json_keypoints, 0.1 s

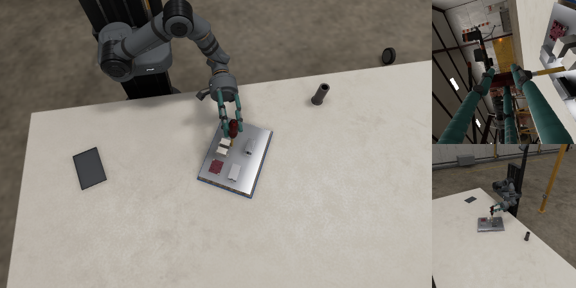R 533 381 179, 100 0 1, 1 -50 -87, 45. Base. Camera 935 288 1002, -40 4 -92, 14 99 -2
{"arm": {"points": [413.5, 381.0, 178.1, 533.2, 397.0, 207.5, 533.7, 364.5, 151.0]}, "base": [0.0, 0.0, 0.000]}

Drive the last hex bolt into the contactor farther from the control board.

{"arm": {"points": [412.9, 379.6, 176.8, 532.6, 391.8, 199.9, 533.1, 366.9, 156.6]}, "base": [0.0, 0.1, 0.000]}
